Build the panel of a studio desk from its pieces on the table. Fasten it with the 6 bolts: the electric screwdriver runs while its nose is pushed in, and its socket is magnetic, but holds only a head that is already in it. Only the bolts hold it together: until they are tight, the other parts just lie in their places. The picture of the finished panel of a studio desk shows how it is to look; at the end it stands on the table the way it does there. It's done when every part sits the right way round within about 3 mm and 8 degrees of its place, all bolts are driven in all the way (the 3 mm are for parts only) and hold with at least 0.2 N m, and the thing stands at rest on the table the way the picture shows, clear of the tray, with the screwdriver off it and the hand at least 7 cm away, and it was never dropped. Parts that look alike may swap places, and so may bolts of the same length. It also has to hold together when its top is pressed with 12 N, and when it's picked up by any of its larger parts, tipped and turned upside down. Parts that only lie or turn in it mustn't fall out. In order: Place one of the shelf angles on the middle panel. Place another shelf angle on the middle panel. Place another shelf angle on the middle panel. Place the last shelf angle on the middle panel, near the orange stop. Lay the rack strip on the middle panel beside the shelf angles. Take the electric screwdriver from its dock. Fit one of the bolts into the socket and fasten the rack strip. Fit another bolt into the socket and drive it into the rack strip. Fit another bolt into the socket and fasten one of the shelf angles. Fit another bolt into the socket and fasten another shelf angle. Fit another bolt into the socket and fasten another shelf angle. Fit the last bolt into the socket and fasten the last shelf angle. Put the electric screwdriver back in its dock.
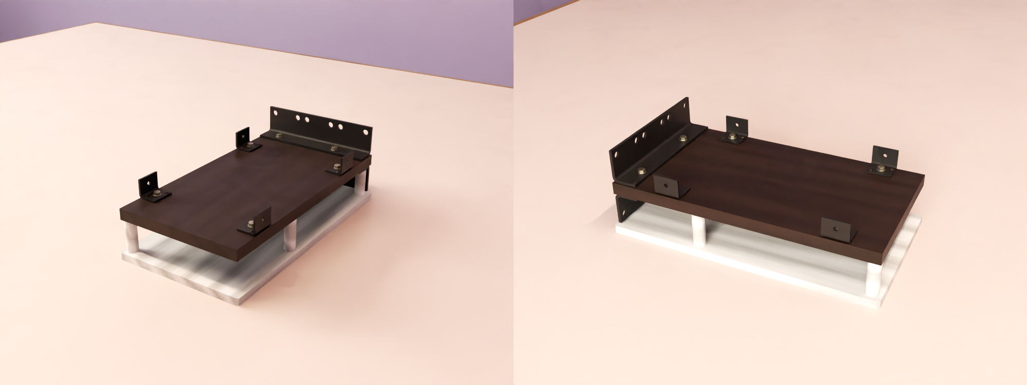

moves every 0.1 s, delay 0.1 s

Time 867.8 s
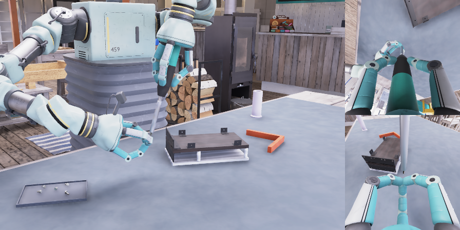C515 R485571459584541535514546412000t500493633i507504633m493504633e379534479 L496530463477597491594525525027t500520646i519488647m481488647e521485538

hold
hold
hold
hold
hold
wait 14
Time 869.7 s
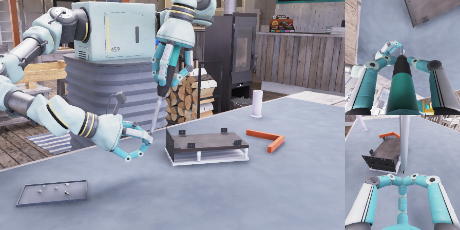C515 R485571459584541535514546412000t500493633i507504633m493504633e379534479 L496530463477597491594525525027t500520646i519488647m481488647e521485538

hold
hold
hold
hold
hold
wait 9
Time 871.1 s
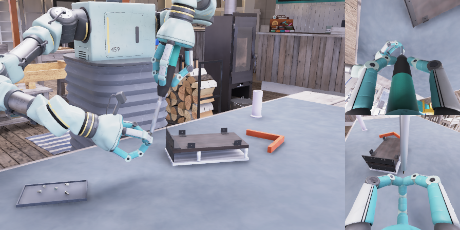C515 R485571459584541535514546412000t500493633i507504633m493504633e379534479 L496530463477597491594525525027t500520646i519488647m481488647e521485538

hold
hold
hold
hold
hold
hold
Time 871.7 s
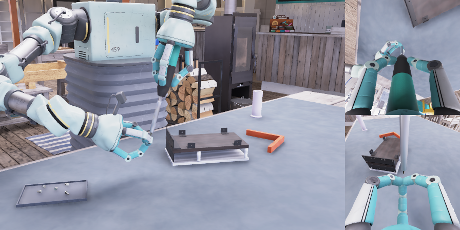C515 R485571459584541535514546412000t500493633i507504633m493504633e379534479 L496530463477597491594525525027t500520646i519488647m481488647e521485538

hold
hold
hold
hold
hold
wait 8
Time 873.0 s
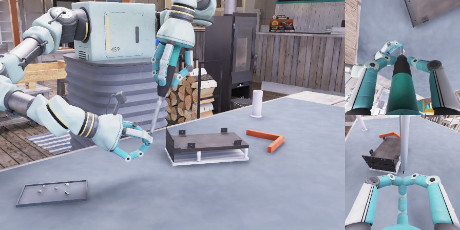C515 R485571459584541535514546412000t500493633i507504633m493504633e379534479 L496530463477597491594525525027t500520646i519488647m481488647e521485538

hold
Lm535517475
hold
hold
hold
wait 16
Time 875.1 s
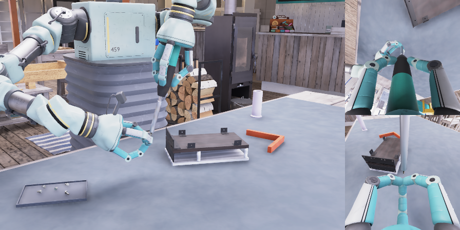C515 R485571459584541535514546412000t500493633i507504633m493504633e379534479 L496530463477597491594525525027t500520646i519488647m481488647e521485538

hold
hold
hold
hold
hold
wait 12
